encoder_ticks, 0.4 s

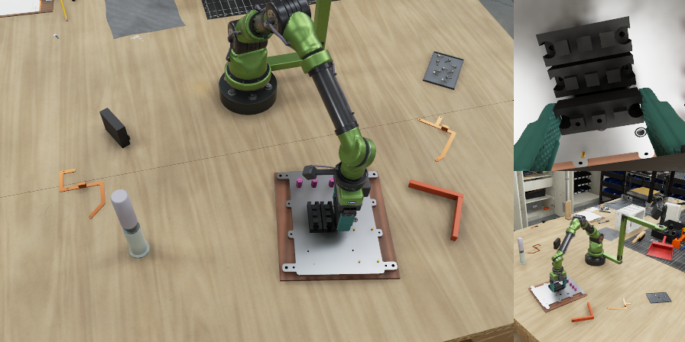R joints -7 42 8 84 -24 64 -77, 484 110 52, 0 0 -100, -98 22 0, 76. Camera 1047 -240 1033, -59 15 -79, 24 97 0
1965,2528,2142,3001,1775,2772,1167,76

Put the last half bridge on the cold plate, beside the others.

1964,2542,2142,3005,1779,2751,1176,66
